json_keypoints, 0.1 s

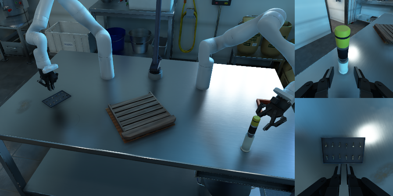R 362 -583 86, 0 0 -100, 88 -47 0, 11. L 521 590 138, 54 -60 -59, -74 -67 0, 48. Camera 1415 219 914, -78 -15 -61, -19 98 0
{"right": {"points": [361.6, -583.0, 205.8, 347.7, -575.7, 85.8, 375.4, -590.5, 85.8]}, "left": {"points": [455.4, 662.1, 208.4, 495.3, 567.1, 138.1, 546.1, 613.0, 138.2]}}

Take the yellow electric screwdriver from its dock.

{"right": {"points": [361.5, -583.0, 205.8, 347.6, -575.8, 85.8, 375.4, -590.6, 85.8]}, "left": {"points": [469.4, 648.5, 208.5, 509.4, 553.6, 138.0, 560.1, 599.5, 138.2]}}
